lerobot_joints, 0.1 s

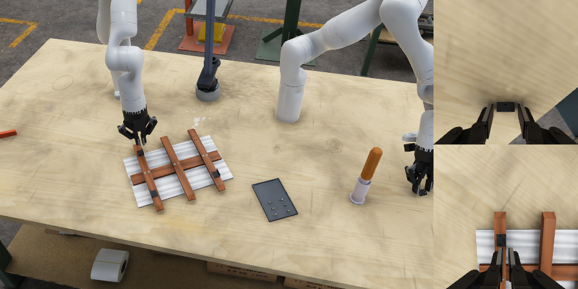R joints 46 29 23 116 -18 38 -157, 394 -136 93, 0 0 -100, -57 82 0, 8. L joints -47 46 29 108 -72 34 -79, 338 782 27, 30 15 -94, -45 89 0, 38. Camera 1254 307 1014, -69 -15 -71, -21 98 0
{"right_j1.pos": 46.4, "right_j2.pos": 29.3, "right_j3.pos": 22.8, "right_j4.pos": 116.2, "right_j5.pos": -18.3, "right_j6.pos": 37.7, "right_j7.pos": -157.1, "right_grip.pos": 9, "left_j1.pos": -46.5, "left_j2.pos": 46.1, "left_j3.pos": 28.7, "left_j4.pos": 107.8, "left_j5.pos": -71.9, "left_j6.pos": 34.3, "left_j7.pos": -79.1, "left_grip.pos": 44}

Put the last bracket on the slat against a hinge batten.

{"right_j1.pos": 46.4, "right_j2.pos": 29.3, "right_j3.pos": 22.8, "right_j4.pos": 116.2, "right_j5.pos": -18.3, "right_j6.pos": 37.7, "right_j7.pos": -157.1, "right_grip.pos": 11, "left_j1.pos": -46.5, "left_j2.pos": 46.1, "left_j3.pos": 28.7, "left_j4.pos": 107.8, "left_j5.pos": -71.9, "left_j6.pos": 34.3, "left_j7.pos": -79.1, "left_grip.pos": 0}
